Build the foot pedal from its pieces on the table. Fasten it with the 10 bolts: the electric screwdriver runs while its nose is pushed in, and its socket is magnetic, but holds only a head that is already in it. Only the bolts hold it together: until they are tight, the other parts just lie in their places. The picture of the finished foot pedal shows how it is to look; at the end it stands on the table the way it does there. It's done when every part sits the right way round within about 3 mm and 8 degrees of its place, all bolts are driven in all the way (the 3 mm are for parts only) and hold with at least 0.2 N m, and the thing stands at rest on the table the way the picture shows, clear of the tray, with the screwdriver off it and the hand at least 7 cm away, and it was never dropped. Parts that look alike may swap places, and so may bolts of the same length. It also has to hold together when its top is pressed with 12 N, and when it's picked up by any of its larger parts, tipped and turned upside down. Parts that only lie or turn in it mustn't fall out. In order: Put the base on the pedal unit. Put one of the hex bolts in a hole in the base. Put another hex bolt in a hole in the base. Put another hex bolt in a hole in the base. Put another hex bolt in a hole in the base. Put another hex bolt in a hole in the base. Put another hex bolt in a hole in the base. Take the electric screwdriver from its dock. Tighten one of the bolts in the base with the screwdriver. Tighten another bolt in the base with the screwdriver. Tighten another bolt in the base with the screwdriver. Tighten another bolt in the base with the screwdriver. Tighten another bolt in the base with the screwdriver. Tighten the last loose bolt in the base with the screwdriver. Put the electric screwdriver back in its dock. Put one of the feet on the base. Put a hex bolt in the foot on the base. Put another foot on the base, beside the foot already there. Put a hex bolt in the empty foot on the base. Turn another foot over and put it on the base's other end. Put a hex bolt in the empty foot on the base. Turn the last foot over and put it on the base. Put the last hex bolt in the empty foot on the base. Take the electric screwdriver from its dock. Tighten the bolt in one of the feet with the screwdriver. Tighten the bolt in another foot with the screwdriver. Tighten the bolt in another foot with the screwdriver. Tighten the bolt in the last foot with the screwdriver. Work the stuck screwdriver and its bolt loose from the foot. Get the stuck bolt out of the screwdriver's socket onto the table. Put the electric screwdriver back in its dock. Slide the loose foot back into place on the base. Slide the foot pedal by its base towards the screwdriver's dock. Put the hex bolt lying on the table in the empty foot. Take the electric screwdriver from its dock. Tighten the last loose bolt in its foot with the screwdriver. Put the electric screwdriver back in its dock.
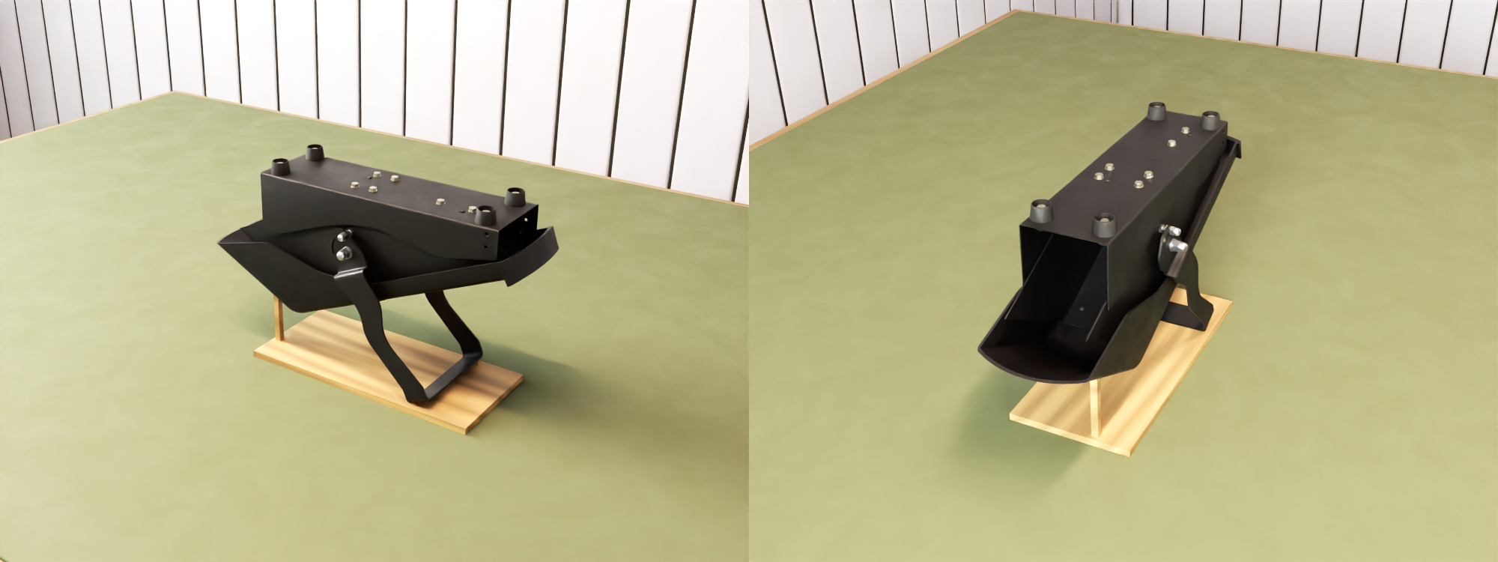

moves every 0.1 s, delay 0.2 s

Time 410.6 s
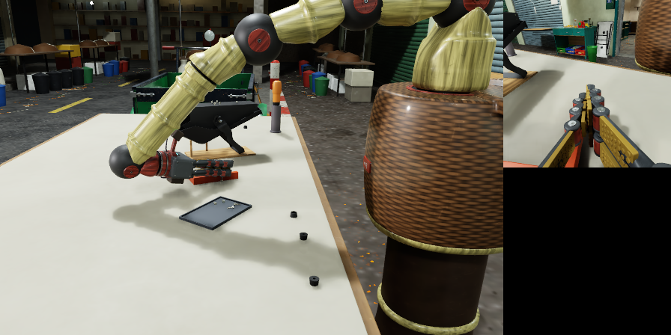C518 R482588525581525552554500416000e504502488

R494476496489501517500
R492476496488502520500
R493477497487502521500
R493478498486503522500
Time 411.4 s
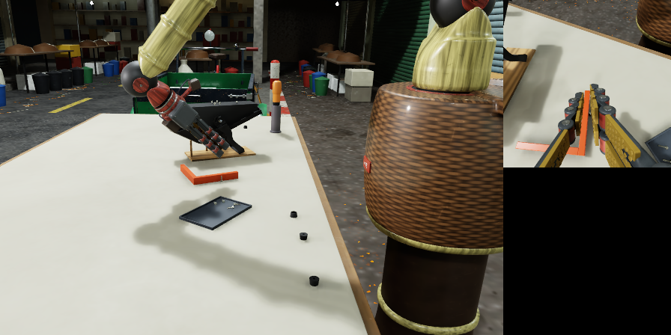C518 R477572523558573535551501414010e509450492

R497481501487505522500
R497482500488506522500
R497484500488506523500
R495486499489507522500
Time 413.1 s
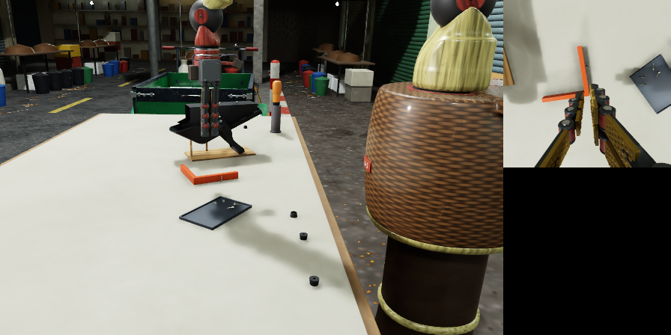C518 R471562521498600498532499405010e537410506

R501528500e498534500
R501529500e497534500
R501527500e497532500
R501522500e497527500
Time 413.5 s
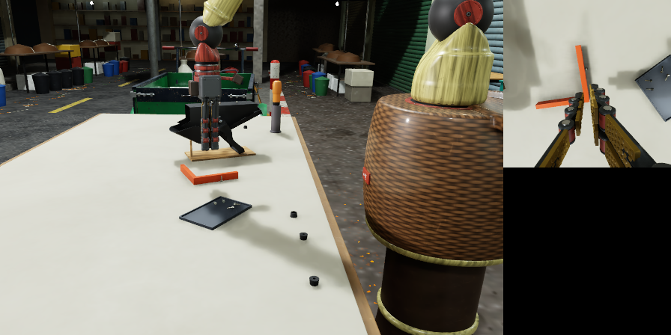C518 R471572521498600498532499405010e537421506

R501514500
hold
hold
hold
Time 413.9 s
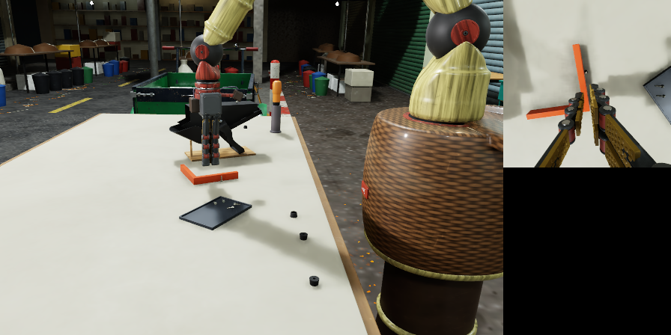C518 R471582521499600498532499405010e537430506

hold
hold
hold
hold
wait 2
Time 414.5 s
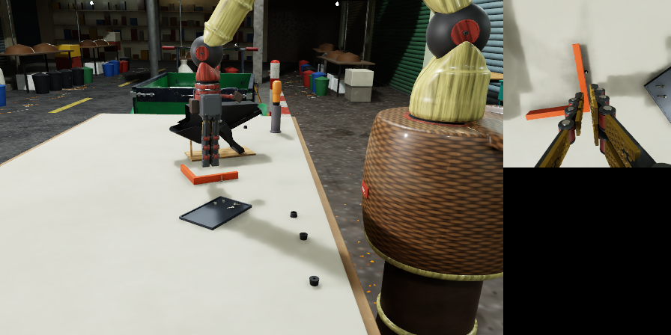C518 R471582521498600498532499405010e537430506

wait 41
R502499501500504500500
R504499501500509500514
R508499501500518500500
R511499500500526501500
R513499499500533501500
R514500499500537500500
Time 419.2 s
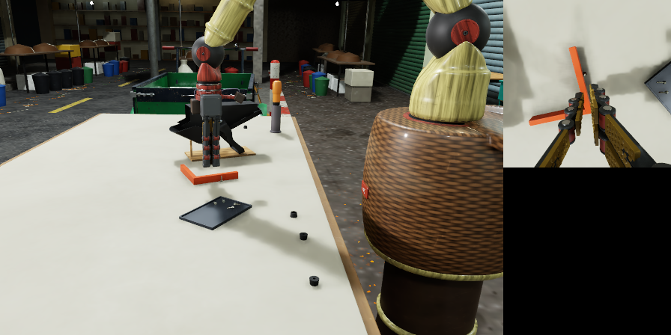C518 R473582521498600499520499402010e537430506

R513501498500539500500
R511501498500539500500
R510501498500539500500
R508502499500539500500
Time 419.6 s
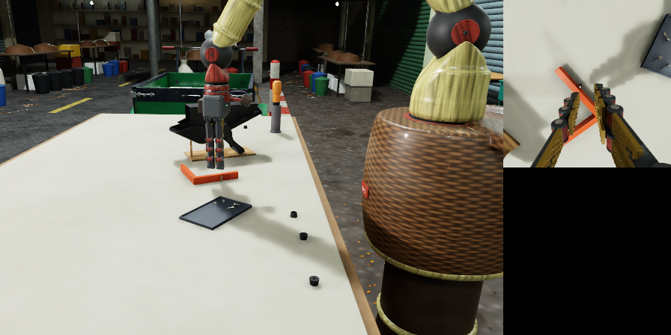C518 R479583520497600500471499404024e539428506

R508504499500537500500
R506504498500534500500
R505504498500528500500
R504504499500520500500
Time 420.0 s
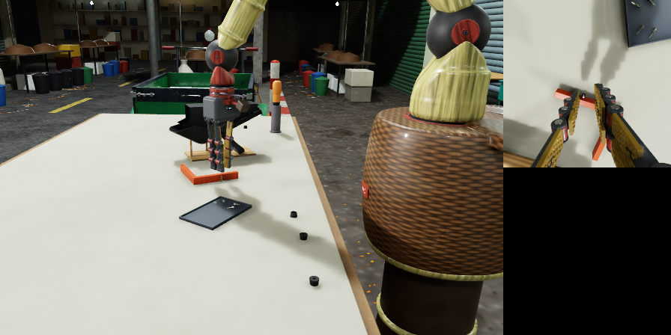C518 R482584519497600502427499432024e540428505

R503503500500511500500
hold
hold
hold
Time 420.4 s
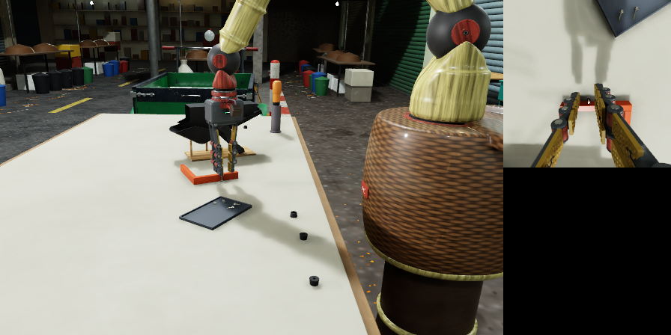C518 R484587518498600503410499457024e540429505

hold
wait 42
R501500500499501500500
R502502500
R502504500
